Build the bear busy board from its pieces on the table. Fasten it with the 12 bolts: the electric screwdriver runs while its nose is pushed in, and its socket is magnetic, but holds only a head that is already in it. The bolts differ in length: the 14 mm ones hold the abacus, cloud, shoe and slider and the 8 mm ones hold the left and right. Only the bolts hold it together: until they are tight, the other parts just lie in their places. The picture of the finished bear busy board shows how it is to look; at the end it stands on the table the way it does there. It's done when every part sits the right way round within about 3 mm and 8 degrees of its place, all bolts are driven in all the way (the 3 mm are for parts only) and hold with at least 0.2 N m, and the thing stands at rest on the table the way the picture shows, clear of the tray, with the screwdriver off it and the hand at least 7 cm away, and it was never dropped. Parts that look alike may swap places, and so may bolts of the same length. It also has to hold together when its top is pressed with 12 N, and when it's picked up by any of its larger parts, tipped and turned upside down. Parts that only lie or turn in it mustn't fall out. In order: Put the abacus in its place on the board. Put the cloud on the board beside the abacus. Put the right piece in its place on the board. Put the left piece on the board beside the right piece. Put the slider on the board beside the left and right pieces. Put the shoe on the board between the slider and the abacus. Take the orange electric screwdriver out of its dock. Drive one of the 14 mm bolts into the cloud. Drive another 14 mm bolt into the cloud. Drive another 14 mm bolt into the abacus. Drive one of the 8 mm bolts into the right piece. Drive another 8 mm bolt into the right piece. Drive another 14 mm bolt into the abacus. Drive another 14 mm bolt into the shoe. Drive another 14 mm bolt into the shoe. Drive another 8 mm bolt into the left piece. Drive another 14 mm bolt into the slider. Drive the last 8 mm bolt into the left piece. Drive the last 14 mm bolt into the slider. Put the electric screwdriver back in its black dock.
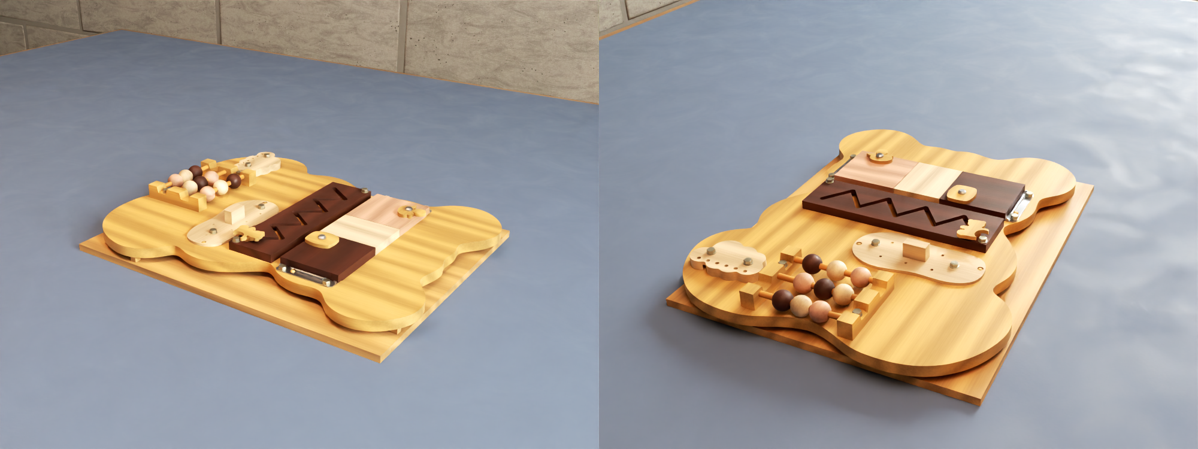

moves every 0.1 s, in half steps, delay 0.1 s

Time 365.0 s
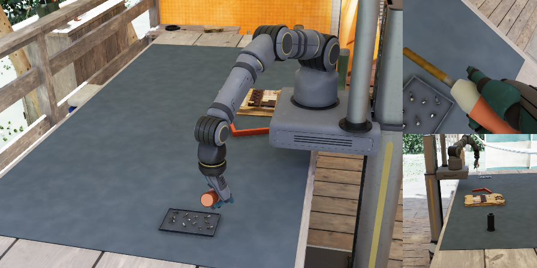C527 R496681510446581523572559463000t554581566i518530573m505522562e542596566

hold
Ri500498491
hold
Rm500502490
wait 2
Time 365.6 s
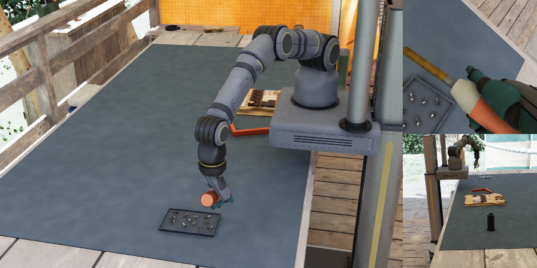C527 R496681510446581523572559463000t555580566i517529572m505522561e542596566

R502498502
hold
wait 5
Ri501498491
hold
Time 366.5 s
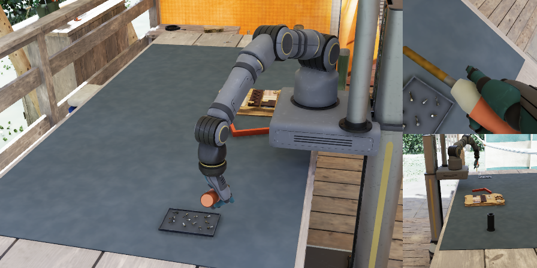C527 R496681510446581523572559463000t556580566i517529572m505522561e542596566

Rm500503490
hold
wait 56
R493490505494504501500
R480478508481512504500
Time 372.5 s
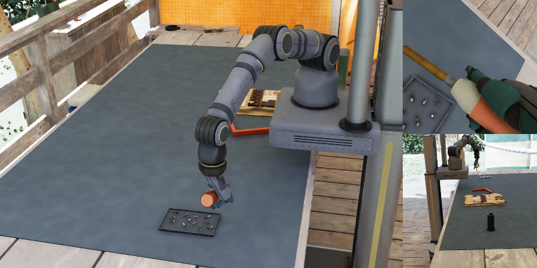C527 R496681510446581523572559463000t556580566i518528572m505522560e542596566

R468468514468518507500
R463464519463522510500
R465464521463522512500
R467466520464522515500
